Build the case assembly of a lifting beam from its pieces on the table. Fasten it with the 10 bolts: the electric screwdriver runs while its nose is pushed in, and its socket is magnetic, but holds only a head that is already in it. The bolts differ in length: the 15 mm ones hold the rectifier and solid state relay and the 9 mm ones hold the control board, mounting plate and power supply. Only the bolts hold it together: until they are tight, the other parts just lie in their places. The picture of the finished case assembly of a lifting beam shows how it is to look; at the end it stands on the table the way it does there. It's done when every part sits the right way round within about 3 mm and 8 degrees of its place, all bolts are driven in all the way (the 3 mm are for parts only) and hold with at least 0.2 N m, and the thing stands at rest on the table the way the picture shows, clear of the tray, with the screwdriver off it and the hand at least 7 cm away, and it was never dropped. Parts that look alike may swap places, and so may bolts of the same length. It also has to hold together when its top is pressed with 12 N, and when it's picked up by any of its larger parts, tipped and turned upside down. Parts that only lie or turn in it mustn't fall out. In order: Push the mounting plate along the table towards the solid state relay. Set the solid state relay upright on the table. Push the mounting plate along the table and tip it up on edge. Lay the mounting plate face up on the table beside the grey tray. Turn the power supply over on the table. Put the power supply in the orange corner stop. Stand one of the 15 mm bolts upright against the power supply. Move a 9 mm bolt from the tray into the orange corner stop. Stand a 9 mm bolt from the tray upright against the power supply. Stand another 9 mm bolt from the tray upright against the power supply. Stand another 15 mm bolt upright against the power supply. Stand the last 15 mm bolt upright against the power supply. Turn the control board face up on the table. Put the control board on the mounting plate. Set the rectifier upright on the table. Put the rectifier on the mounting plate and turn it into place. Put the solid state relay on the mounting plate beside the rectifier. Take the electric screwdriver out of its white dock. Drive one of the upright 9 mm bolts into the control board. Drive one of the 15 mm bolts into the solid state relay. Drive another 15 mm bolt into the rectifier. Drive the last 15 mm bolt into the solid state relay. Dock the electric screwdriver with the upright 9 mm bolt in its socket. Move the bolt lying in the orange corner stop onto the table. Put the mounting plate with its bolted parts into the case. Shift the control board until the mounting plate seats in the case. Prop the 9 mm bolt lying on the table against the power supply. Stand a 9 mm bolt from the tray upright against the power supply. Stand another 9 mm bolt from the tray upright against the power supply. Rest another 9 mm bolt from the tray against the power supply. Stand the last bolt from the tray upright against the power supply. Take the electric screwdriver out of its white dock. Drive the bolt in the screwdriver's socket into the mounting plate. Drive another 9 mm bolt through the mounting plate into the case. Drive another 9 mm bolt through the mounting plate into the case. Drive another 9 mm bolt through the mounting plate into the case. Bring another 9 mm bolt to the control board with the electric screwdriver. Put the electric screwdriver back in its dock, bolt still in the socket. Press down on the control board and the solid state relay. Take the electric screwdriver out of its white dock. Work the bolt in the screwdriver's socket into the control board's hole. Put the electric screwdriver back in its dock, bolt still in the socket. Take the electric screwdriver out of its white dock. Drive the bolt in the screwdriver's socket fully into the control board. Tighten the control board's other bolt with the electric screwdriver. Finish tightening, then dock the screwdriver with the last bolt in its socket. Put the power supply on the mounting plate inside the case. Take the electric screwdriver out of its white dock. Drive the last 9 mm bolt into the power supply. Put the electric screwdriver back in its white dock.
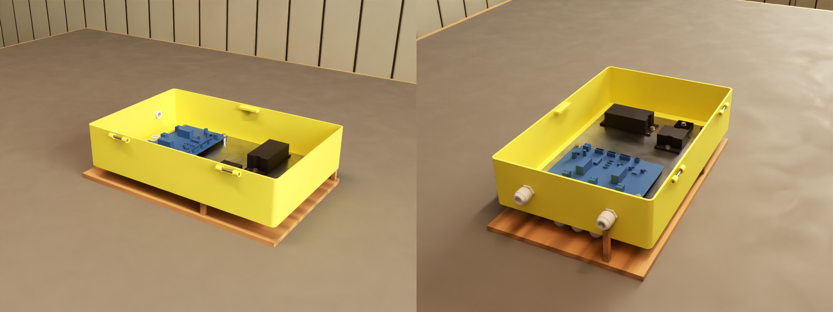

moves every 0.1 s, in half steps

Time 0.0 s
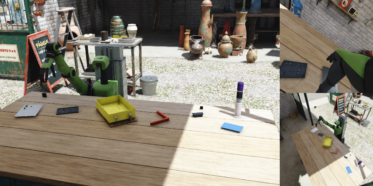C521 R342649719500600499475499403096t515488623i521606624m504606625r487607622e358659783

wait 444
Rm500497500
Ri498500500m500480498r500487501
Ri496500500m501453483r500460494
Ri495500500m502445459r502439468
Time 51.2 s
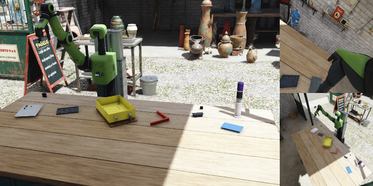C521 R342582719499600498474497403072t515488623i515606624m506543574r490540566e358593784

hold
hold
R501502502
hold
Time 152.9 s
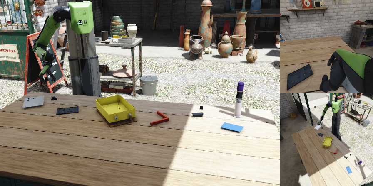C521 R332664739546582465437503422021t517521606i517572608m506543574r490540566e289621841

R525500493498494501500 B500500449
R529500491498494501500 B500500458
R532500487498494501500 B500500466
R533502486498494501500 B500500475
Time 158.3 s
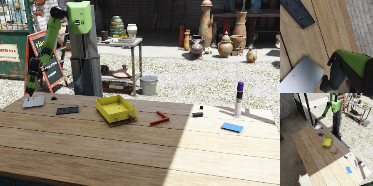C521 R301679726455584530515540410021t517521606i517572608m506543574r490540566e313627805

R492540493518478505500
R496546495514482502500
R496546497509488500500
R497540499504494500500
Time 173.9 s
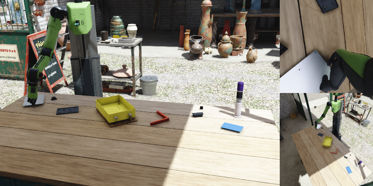C521 R297695735450572547523564427021t517521606i517571607m506543574r490540566e316625798

R500486504
R499488503498500501500
hold
hold
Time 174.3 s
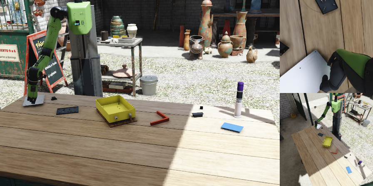C521 R297693736449572547523564426022t517521606i517572607m506543574r490540566e315626800

hold
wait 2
R501496493
R504490485
R504490485
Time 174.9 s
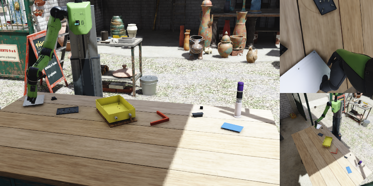C521 R297692734450573547523564426022t517521606i517572607m506543574r490540566e316625798

hold
hold
R500500500500500500500
hold
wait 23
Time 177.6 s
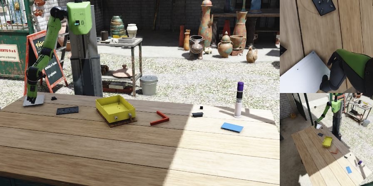C521 R297692733450573547523564426022t517521606i517572607m506543574r490540566e316625797

R500502500496502500500
R500510500483502501500
R499514503472502502500
R501514506468500502500
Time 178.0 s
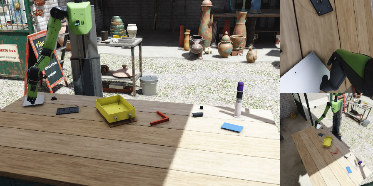C521 R297694733450578538522553418022t517521606i517573607m506543574r490540566e315627803

R503512505473500499500
R502520504484500499500
R502524499
R502526499499500498500
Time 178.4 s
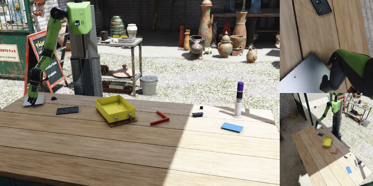C521 R297698733451582529522545413022t517521606i517573607m506543574r490540566e313630809

R501520497
R500516500
R500510500
R501508502
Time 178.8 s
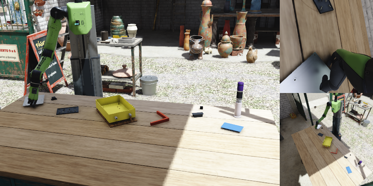C521 R297701733451582530522545413022t517521606i517573607m506543574r490540566e314630808

R502506499500500500500
hold
hold
Ri500501501
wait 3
R499502503i500502501
R499502507
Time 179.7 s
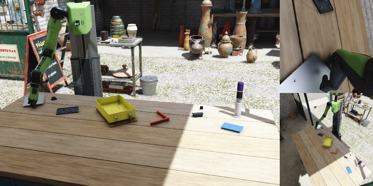C521 R298702733451582529523544413021t517521606i517571608m506543574r490540566e314630808

R498502510
R496502511i500502500
R496502511
R496502511
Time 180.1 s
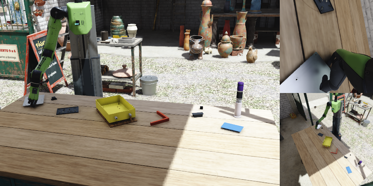C521 R298702734451582529522544413023t517521606i516574608m506543574r490540566e314630810

R496502511507500501500i500499500
R495498509516500501500
R495498504521498501500i500498500
R497496504522498500500
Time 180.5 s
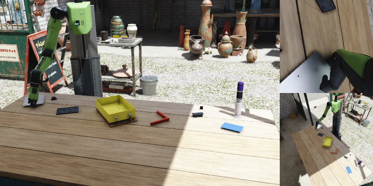C521 R297701735450580535523550417023t517521606i516575608m506543574r490540566e315629807

R496496506524500500500i500497500
R494498507524500500500
R495498509520500500500i501496499
R496498511513500500500
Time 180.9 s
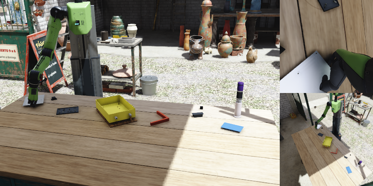C521 R297699735450574545523561424023t517521606i516575608m506543574r490540566e316626799

R496498511i501495499
R494496510
R495492509
R496488506501500502500
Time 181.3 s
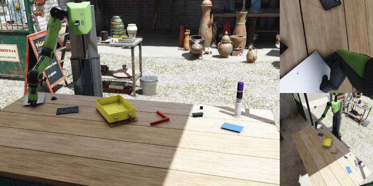C521 R297699737450573547523564426022t517521606i517573608m506543574r490540566e316626799

R499488507i500496499
R499488507i500501500
R500488504
R499486503499500503500i500503500
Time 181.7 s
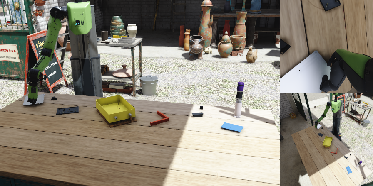C521 R296696738450572547522564426021t517521606i517570607m506543574r490540566e315627801

R497484504
R498484505
R500488504
hold
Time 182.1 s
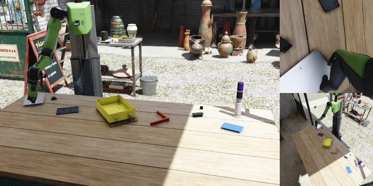C521 R296693739449572547522564426022t517521606i517573607m506543574r490540566e314628803

hold
hold
hold
hold
R501496493
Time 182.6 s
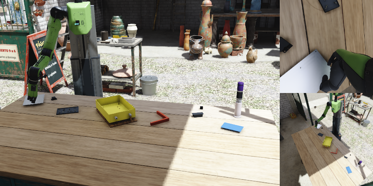C521 R296693739449572547522564426022t517521606i517573607m506543574r490540566e314628803

R504490485
R506490484
hold
R502500499500500500500
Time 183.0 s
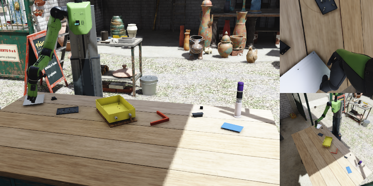C521 R297692736449572547522564426022t517521606i517573607m506543574r490540566e315627801

hold
R500500500
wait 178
R500494500
R500480500e500480500
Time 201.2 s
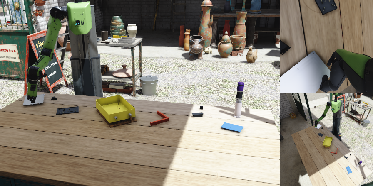C521 R297691736449572547522564426022t517521606i517573607m506543574r490540566e315627801

R500468500e500464500
R500464500e502458499
R501474502
hold
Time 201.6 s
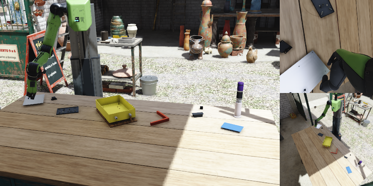C521 R297685736449572547522564426022t517521606i517573607m506543574r490540566e315620801

hold
hold
hold
hold
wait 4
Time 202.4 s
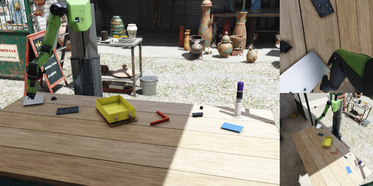C521 R297685736449572547522564426022t517521606i517573607m506543574r490540566e315620801

hold
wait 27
R500504500494500501500
R498516501483502501500
R497526504473502499500
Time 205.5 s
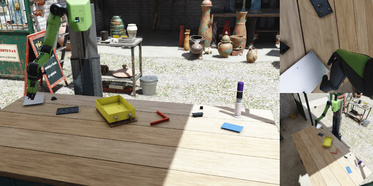C521 R296687736449575542521558421022t517521606i517573607m506543574r490540566e314621804

R497528504469502499500
R499528503472500498500
R501534502
R502538499
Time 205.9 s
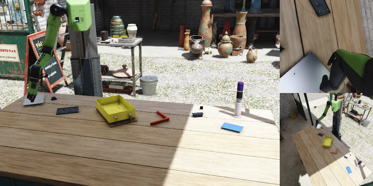C521 R296694736450581530521545413022t517521606i517573607m506543574r490540566e312624812

R502536499499500498500e510492489
R502530499499500498500
R501522502
R500518500
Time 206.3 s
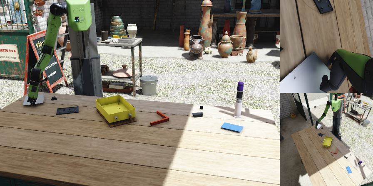C521 R296699736451582530522545413022t517521606i517573607m506543574r490540566e314623810

R500514500500500500500
R502512499
R502508499500500500500
R500504500
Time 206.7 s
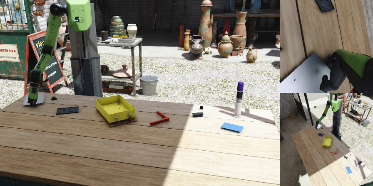C521 R296702736452582530522545413022t517521606i517573607m506543574r490540566e315623809

R500502500
hold
hold
hold
hold
Ri500500501
Ri499500501
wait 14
Ri500501499
hold
hold
hold
hold
Ri500500501
hold
hold
hold
